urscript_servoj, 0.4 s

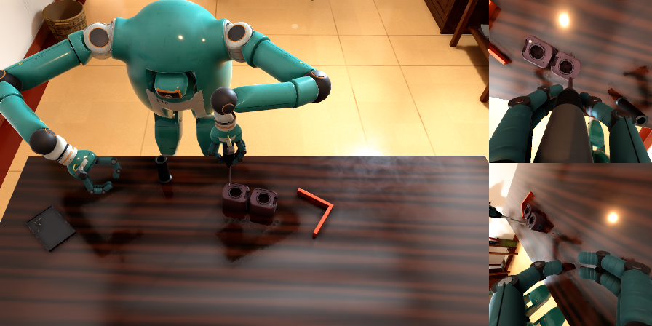R joints 70 75 -49 105 -64 57 -87, 498 -146 913, 6 70 -71, 55 -62 -57, 20, tips 0 -19 129, 12 18 131, -12 18 131. L joints 92 69 -52 117 -84 102 -11, 438 202 964, 1 2 -100, 18 -98 -2, 24, tips 0 20 145, 12 -19 146, -12 -22 147. Torso joints 426. Base. Camera 1255 255 1935, -64 0 -77, -1 100 1
servoj([1.2246, 1.3037, -0.8538, 1.8297, -1.1145, 0.9887, -1.5135]) # right
rq_move(214) # right
set_thumb([0.000, -0.019, 0.129]) # right
set_index([0.012, 0.018, 0.131]) # right
set_middle([-0.012, 0.018, 0.131]) # right
servoj([1.5980, 1.2080, -0.9104, 2.0392, -1.4733, 1.7760, -0.1896]) # left
rq_move(207) # left
set_thumb([0.000, 0.020, 0.145]) # left
set_index([0.012, -0.019, 0.146]) # left
set_middle([-0.012, -0.022, 0.147]) # left
set_torso([0.426])
set_base([0.000, 0.000, 0.0000])

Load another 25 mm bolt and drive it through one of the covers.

set_middle([-0.012, 0.017, 0.131]) # right
servoj([1.5920, 1.2043, -0.9143, 2.0391, -1.4811, 1.7706, -0.1897]) # left
rq_move(238) # left
set_thumb([0.000, 0.002, 0.137]) # left
set_index([0.012, -0.006, 0.142]) # left
set_middle([-0.012, -0.006, 0.142]) # left
